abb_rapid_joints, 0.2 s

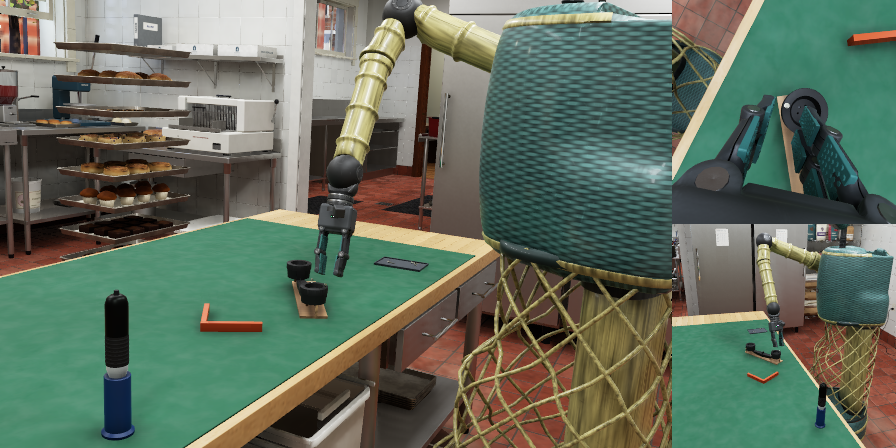R joints 115 -5 40 116 -78 -14 -11, 484 194 112, -12 33 -94, 93 36 0, 32. Torso joints 746. Base. Camera -456 1397 523, 60 -78 -20, -78 -62 5
MoveAbsJ [114.6,-4.7,40.3,115.9,-77.5,-14.2,-11.1], vmax, fine, tool0;
g_MoveTo 32.0;
Set_torso [745.6];
Set_base [0.0,0.0,0.0];

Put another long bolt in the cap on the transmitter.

MoveAbsJ [115.3,-3.4,41.7,116.5,-76.0,-15.7,-12.5], vmax, fine, tool0;
g_MoveTo 37.8;
